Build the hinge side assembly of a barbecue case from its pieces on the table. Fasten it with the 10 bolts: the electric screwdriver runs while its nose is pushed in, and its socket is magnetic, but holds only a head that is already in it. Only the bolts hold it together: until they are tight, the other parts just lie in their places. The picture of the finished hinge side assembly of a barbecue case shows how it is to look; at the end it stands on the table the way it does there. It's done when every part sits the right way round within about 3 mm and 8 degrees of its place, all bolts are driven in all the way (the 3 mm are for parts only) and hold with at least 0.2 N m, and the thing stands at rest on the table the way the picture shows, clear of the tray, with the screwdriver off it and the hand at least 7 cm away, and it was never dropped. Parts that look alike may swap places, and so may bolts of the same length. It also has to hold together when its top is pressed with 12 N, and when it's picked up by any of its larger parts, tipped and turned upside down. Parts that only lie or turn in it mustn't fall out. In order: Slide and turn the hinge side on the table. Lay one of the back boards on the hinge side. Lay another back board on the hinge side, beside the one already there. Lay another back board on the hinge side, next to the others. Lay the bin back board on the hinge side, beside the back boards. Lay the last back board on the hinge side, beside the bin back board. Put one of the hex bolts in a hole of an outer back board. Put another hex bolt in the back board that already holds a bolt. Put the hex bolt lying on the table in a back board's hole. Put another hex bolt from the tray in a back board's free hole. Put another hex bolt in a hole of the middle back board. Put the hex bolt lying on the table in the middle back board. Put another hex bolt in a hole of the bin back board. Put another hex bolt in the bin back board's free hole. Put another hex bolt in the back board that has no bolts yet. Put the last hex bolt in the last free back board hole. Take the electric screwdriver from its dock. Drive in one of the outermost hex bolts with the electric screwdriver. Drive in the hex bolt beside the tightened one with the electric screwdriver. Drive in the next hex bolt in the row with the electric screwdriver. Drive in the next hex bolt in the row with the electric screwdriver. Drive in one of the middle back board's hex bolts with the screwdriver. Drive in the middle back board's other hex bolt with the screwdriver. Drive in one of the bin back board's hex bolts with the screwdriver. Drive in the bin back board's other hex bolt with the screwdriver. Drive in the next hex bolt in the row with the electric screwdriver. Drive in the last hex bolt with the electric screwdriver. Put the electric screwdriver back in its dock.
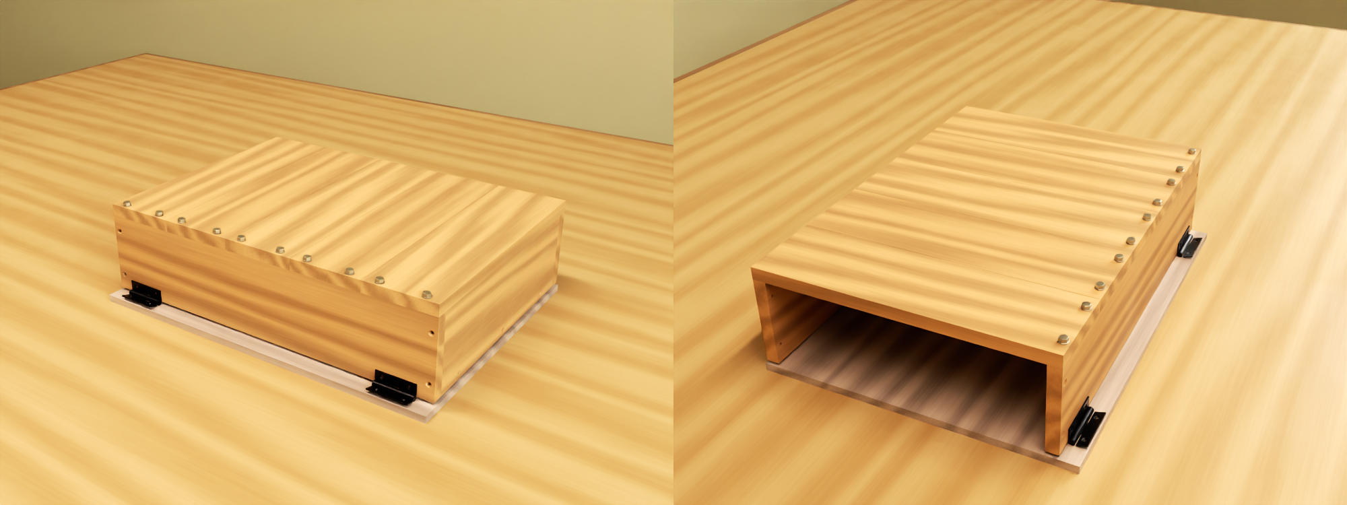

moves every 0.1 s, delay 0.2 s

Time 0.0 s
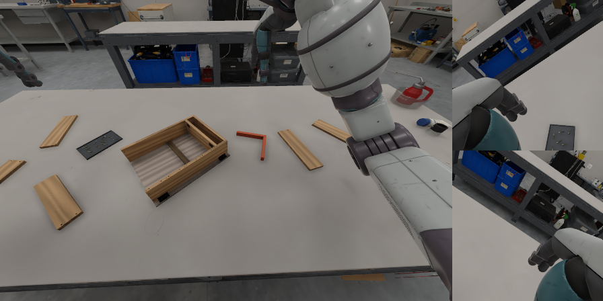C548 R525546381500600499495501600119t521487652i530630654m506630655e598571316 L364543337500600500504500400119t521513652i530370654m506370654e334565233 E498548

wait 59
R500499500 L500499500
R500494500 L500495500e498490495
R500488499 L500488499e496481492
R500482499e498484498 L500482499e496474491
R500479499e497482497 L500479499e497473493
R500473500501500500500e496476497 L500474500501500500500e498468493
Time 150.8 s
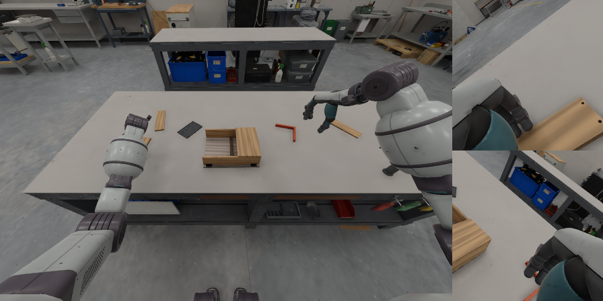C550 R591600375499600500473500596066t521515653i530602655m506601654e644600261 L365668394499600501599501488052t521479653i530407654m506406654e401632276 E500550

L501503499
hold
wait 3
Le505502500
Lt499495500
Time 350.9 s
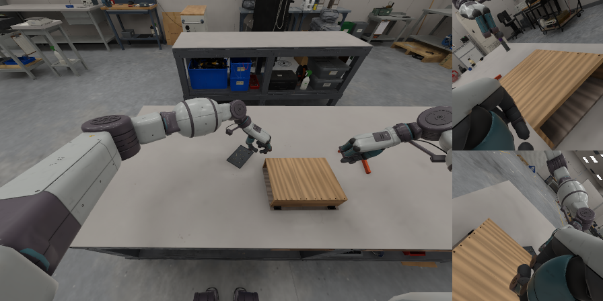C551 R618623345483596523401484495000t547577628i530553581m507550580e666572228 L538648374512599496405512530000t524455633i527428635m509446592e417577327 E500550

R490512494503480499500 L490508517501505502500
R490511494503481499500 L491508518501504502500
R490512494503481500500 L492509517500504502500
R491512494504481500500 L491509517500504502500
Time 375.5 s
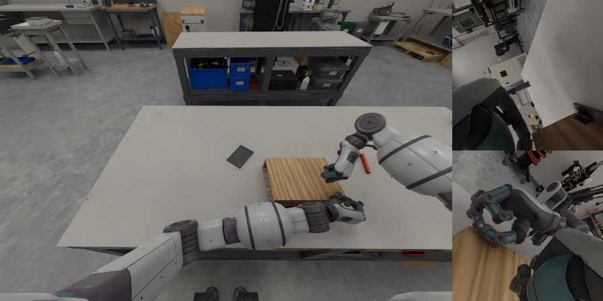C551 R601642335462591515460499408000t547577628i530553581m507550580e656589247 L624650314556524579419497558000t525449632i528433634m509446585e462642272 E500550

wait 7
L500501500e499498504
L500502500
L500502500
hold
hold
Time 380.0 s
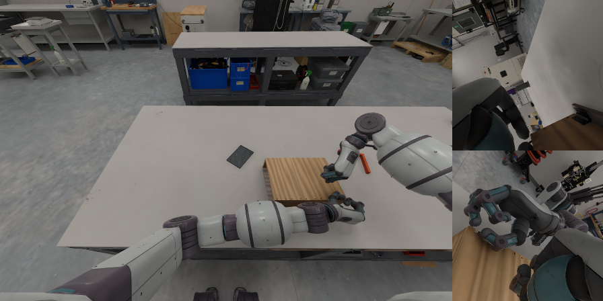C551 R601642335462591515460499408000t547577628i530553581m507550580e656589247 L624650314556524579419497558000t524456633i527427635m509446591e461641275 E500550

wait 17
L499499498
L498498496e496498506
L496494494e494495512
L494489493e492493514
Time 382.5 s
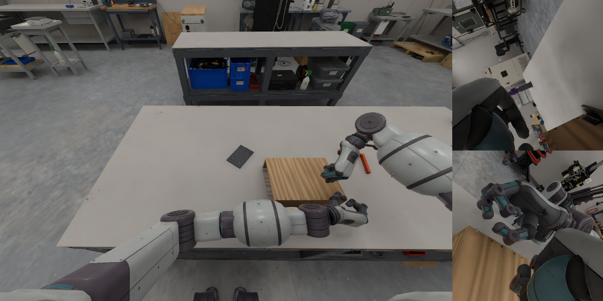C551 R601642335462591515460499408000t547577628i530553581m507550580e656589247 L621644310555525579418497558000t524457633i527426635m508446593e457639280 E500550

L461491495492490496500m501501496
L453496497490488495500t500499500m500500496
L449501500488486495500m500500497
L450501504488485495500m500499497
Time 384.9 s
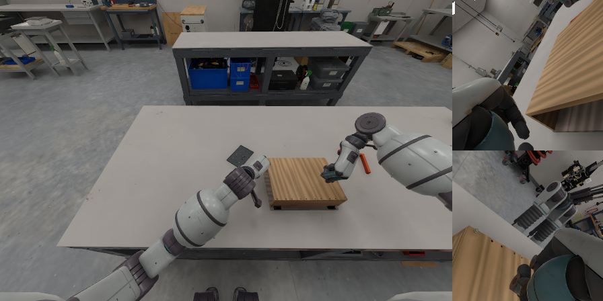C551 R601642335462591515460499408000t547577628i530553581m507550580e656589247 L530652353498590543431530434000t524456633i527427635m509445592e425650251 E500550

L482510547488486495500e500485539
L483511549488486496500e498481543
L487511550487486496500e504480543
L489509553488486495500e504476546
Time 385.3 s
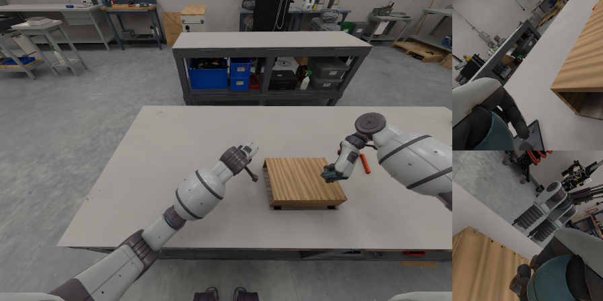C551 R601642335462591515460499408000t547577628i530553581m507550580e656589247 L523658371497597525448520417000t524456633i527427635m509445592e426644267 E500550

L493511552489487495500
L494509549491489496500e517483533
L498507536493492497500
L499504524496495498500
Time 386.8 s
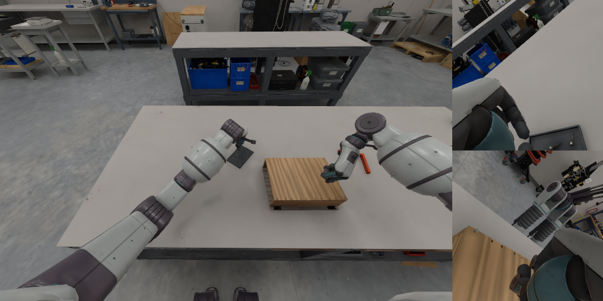C551 R601642335462591515460499408000t547577628i530553581m507550580e656589247 L519663398502600504470505405000t524456633i527427635m509445592e434634287 E500550

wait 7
L503502499501500500500
L506506497502501499500
L511512494504502499500
L514516493505502498500
L514517494504501498500
L509516496503501499500
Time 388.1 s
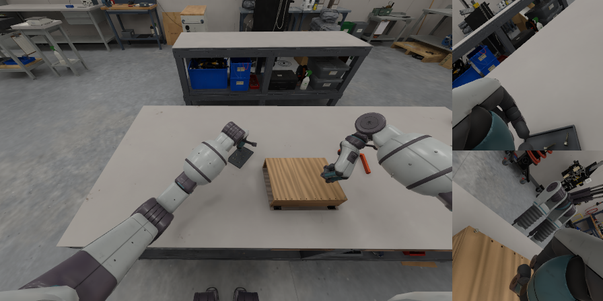C551 R601642335462591515460499408000t547577628i530553581m507550580e656589247 L522666396503600508468508406000t524456633i527427635m509445592e435636284 E500550

L505512498
L502509499
L501505500
L500502500
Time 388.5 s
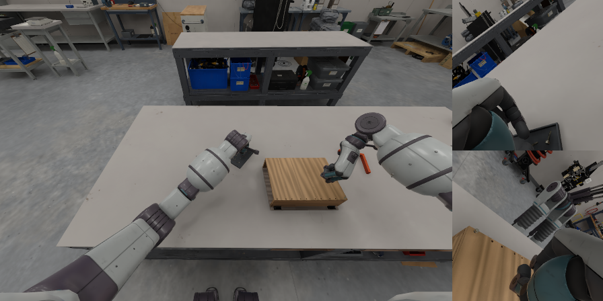C551 R601642335462591515460499408000t547577628i530553581m507550580e656589247 L525672395504599511467512406000t524456633i527427635m509445592e436638281 E500550

hold
hold
hold
hold
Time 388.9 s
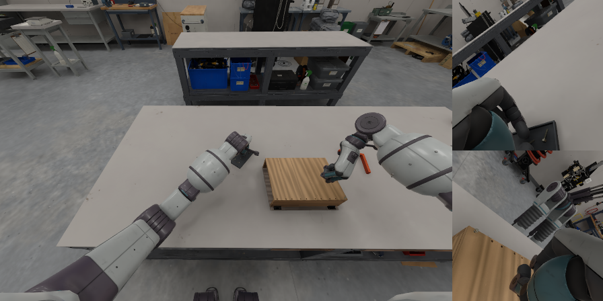C551 R601642335462591515460499408000t547577628i530553581m507550580e656589247 L525673395504599511467512406000t524456633i527427635m509445592e436638281 E500550

L500501500
L499502500
L499503500
L499505500
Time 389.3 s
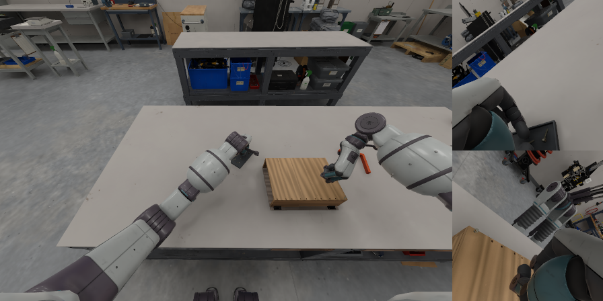C551 R601642335462591515460499408000t547577628i530553581m507550580e656589247 L525673395504599511467512406000t524456633i527427635m509445592e436638281 E500550

L500506500
L500500500
hold
hold
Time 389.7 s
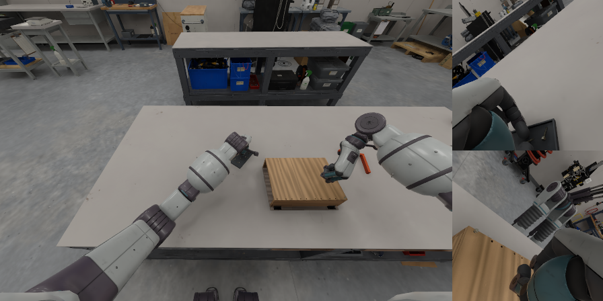C550 R601642335462591515460499408000t547577628i530553581m507550580e656589248 L525674395504599511467512406000t524455632i527427635m509445592e436638281 E500550

hold
hold
hold
hold
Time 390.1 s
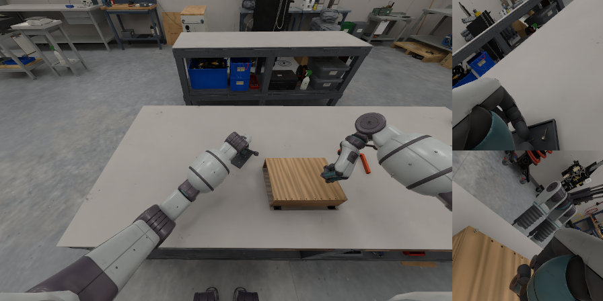C551 R601642335462591515460499408000t547577628i530553581m507550580e656589247 L525674395504599511467512406000t524455633i527427635m509445592e436638281 E500550

Lt500501501
hold
L500501500t500500501i500501500
Lt500499500
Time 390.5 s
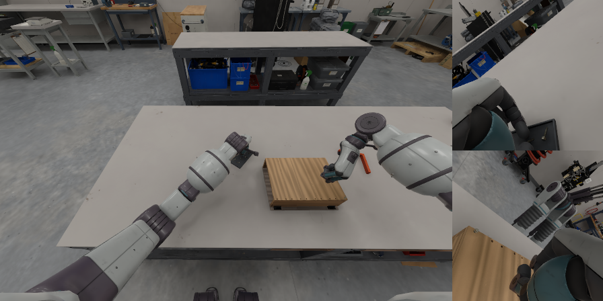C551 R601642335462591515460499408000t547577628i530553581m507550580e656589247 L525674395504599511467512406000t524456633i527427635m509445592e436638281 E500550

Lt500497499i500503499m500500498
Lt500496498i500504498m500501496
Lt500497499i500502499
L500501500t500498499i500502499m500500496
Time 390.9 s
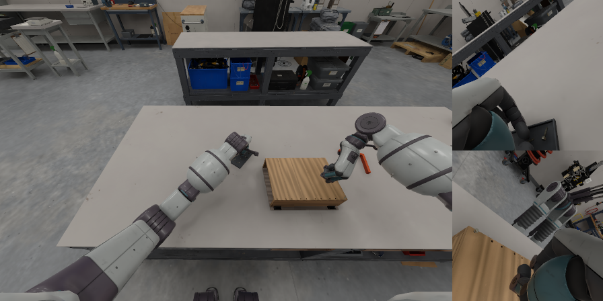C550 R601642335462591515460499408000t547577628i530553581m507550580e656589247 L525674395504599511467512406000t524454633i527429635m509445591e436638281 E500550

Lt500498500m500500496
L500501500i500502500m500500496
L500502500m500500496
Lt500498500i500502500m500500496
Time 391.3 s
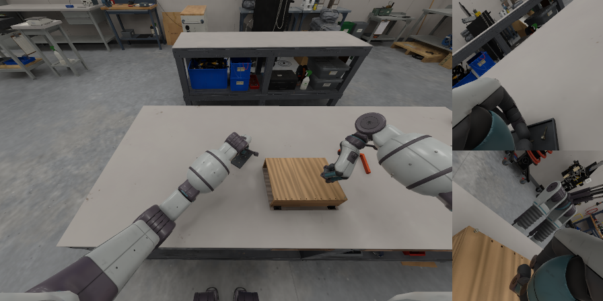C551 R601642335462591515460499408000t547577628i530553581m507550580e656589247 L525674395504599511467512406000t524451632i528431634m509446586e436638281 E500550

Lm500500496
Lm500500496
Li500502500m500499497
Lt500498499
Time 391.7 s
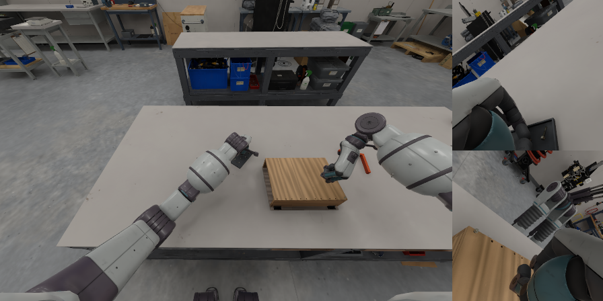C550 R601642335462591515460499408000t547577628i530553581m507550580e656589248 L525674395504599511467512406000t524449632i528432634m509446581e436638281 E500550

Lm500499499
Li500503499
hold
hold
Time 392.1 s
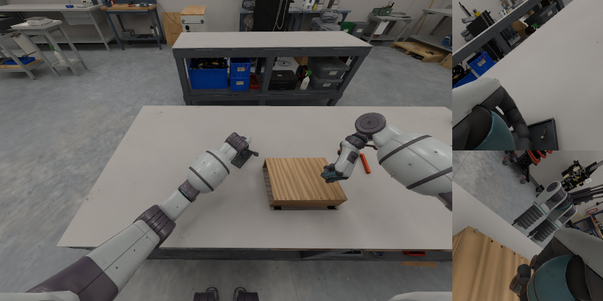C550 R601642335462591515460499408000t547577628i530553581m507550580e656589247 L525674395504599511467512406000t524449632i528433635m509445579e436638281 E500550

Lt500498500i500502499m500500501
Lm500500502e528514479
hold
L501501498t501498499i501503499
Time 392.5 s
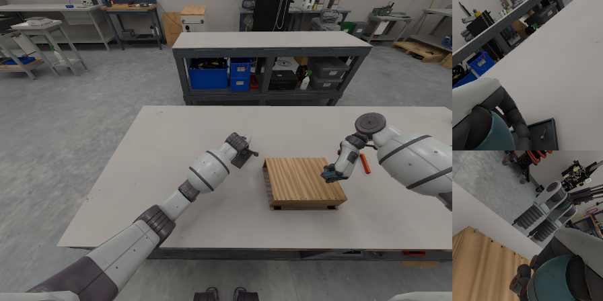C550 R601642335462591515460499408000t547577628i530553581m507550580e656589247 L525674395504599511467512406000t524449632i528433635m509445579e439640279 E500550

L498498501m500500501e493497505
L500494501501500503500i500502499e488493511
L500490501503500507500m500500502e490491514
L502487500504500511500
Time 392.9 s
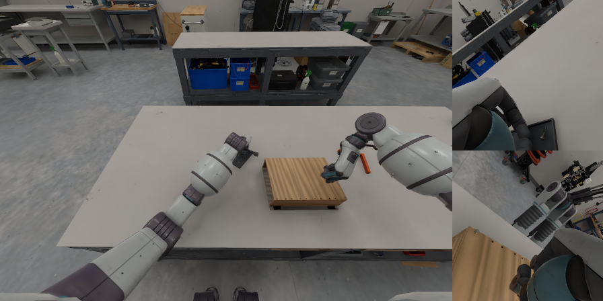C550 R601642335462591515460499408000t547577628i530553581m507550580e655589247 L525674395504599511467512406000t524450633i528433635m509445581e441640278 E500550

L504487498505500515500m500501502
L504487499505500515500t500499499
L503491499504500512500m500501502
L501495500503500508500i500501500
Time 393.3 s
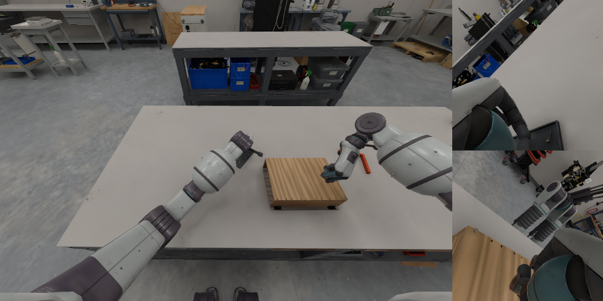C550 R601642335462591515460499408000t547577628i530553581m507550580e656589247 L525669395487598517465512407000t524450633i528433635m509445583e442638282 E500550

hold
hold
hold
hold
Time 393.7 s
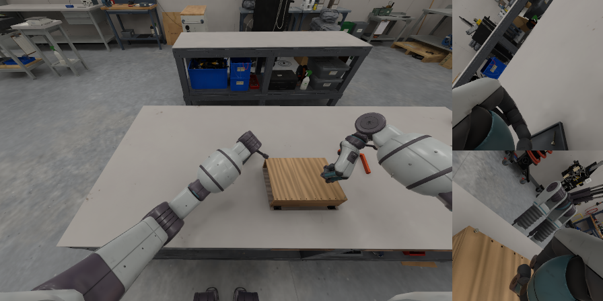C551 R601642335462591515460499408000t547577628i530553581m507550580e656589247 L525667395478595521464512407000t524450633i528433635m509446584e443637283 E500550

hold
hold
Lm500500501
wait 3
L500500499
L502497494501501500500
L504492488502503501500
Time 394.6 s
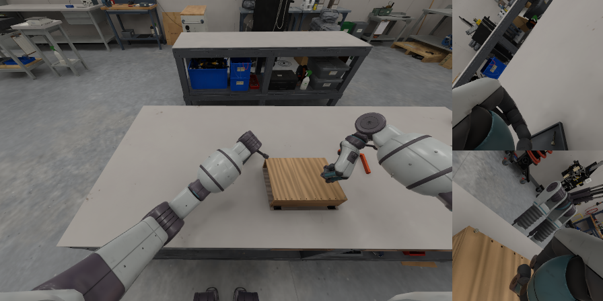C551 R601642335462591515460499408000t547577628i530553581m507550580e656589247 L525667395478595521464512407000t524450633i528433635m509446585e443637283 E500550

L509484476504507502500
L513477466507510503500i500501499e484506490
L516474457509513504500
L519473453510514505500
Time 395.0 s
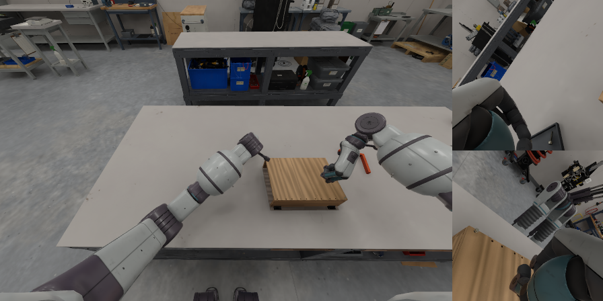C551 R601642335462591515460499408000t547577628i530553581m507550580e656589247 L528662388478594526458515411000t524450633i528433635m509446585e440639280 E500550

L521474453510515505500
L523476454510516505500e486502493
L523478456510516506500
L524479457510516505500
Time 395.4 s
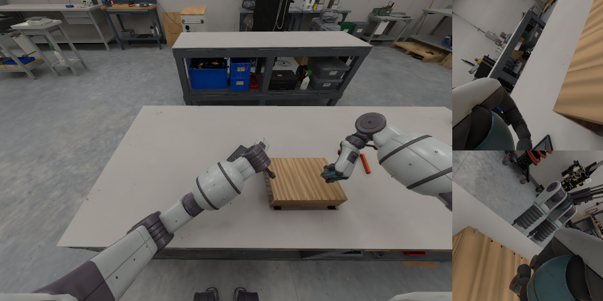C550 R601641335462591515460499408000t547577628i530553581m507550580e656589247 L536651371480587544440524424000t524450633i528433635m509446585e433641275 E500550

L524482459510516505500
L525482461511516505500e492498502
L526484462511516505500
L527486464510516505500
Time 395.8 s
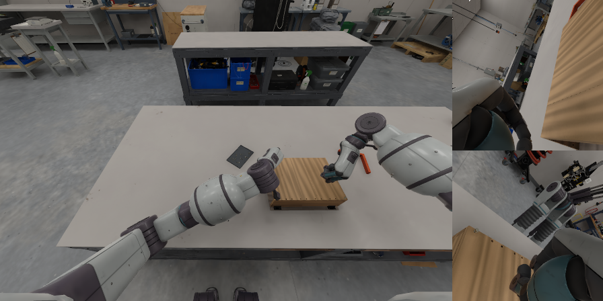C551 R601642335462591515460499408000t547577628i530553581m507550580e656589247 L546642354485578561423529444000t524450632i528434635m509446585e429641274 E500550

L527490465510516505500
L528490467511516505500e499494509
L528492469511516505500
L529493471510516505500
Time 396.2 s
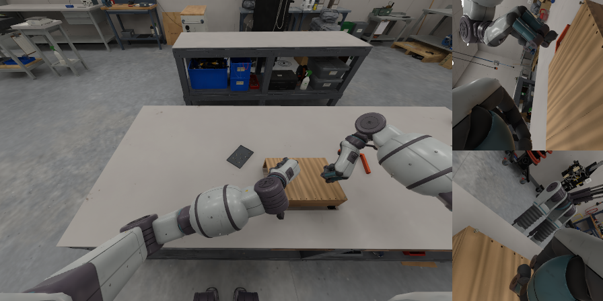C551 R601641335462591515460499408000t547577628i530553581m507550580e656589247 L557636340495567574410530467000t524450632i528434635m509446585e429640276 E500550

L530496472510517505500
L530498473510517504500
L531499475510517504500e505490517
L532500476510516505500
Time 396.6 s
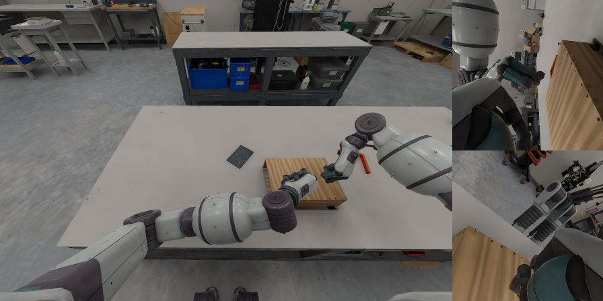C551 R601642335462591515460499408000t547577628i530553581m507550580e656589248 L570633328508555583404526493000t524450632i528434635m509446585e430638281 E500550

L533501479511516505500
L534504480511517505500
L534505482510517505500e513483524
L534506483510517505500
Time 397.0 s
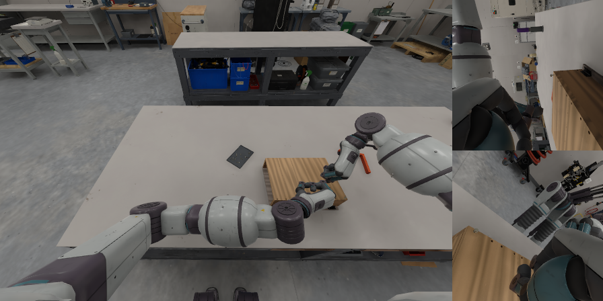C551 R601642335462591515460499408000t547577628i530553581m507550580e656589247 L584633319524542587403518517000t524450632i528434635m509446585e435634288 E500550

L536509486510517505500
L537513489510517505500e521480526
L537515493509515504500
L534518497508514504500e522481521
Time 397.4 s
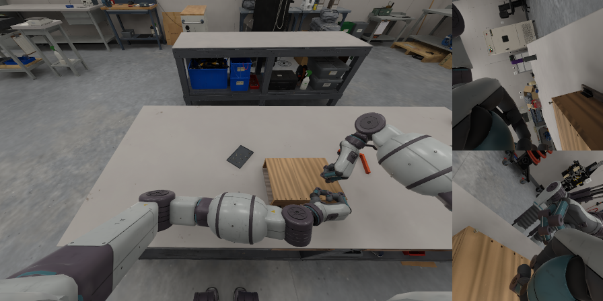C551 R601642335462591515460499408000t547577628i530553581m507550580e656589248 L599635312541532586409507541000t524450632i528434635m509446585e443627297 E500550

L527519502506511503500
L519519506504507502500
L512519508
L508516507
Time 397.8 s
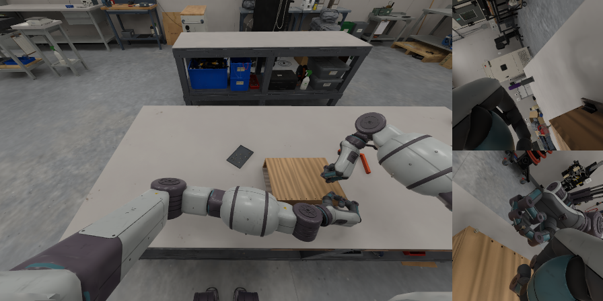C551 R601641335462591515460499408000t547577628i530553581m507550580e655589247 L612642311554525581417497556000t524450632i528434635m509446585e450622302 E500550

L504511505
L501507503t501499500
hold
hold
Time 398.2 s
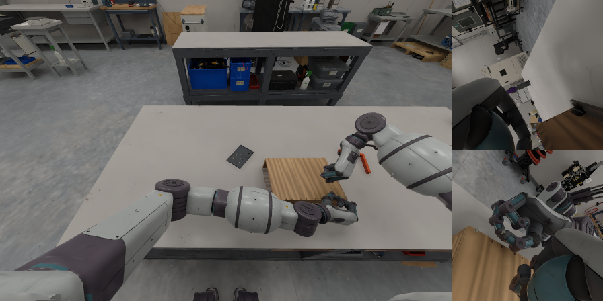C551 R601641335462591515460499408000t547577628i530553581m507550580e656589247 L615648313555524580418496557000t524450632i528434635m509446585e452623300 E500550

Lt500499500
hold
hold
hold
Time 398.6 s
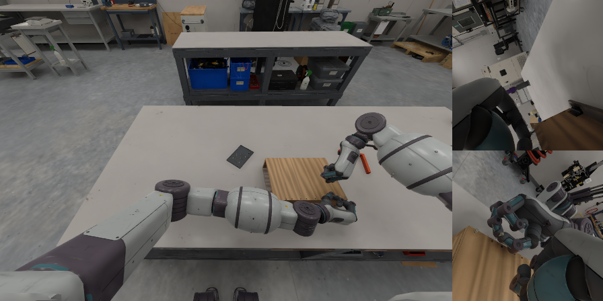C551 R601641335462591515460499408000t547577628i530553581m507550580e656589247 L615648313555524580418496557000t525449633i528434635m509446585e452624300 E500550

hold
hold
hold
hold
hold
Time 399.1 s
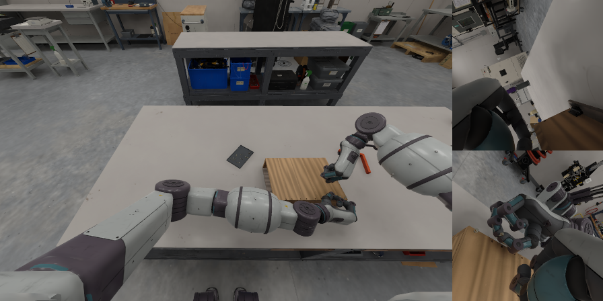C551 R601641335462591515460499408000t547577628i530553581m507550580e656589247 L615648313555524580418496557000t525449633i528434635m509446585e452624300 E500550

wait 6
L500501501
L501503502
L501504502
L501504501
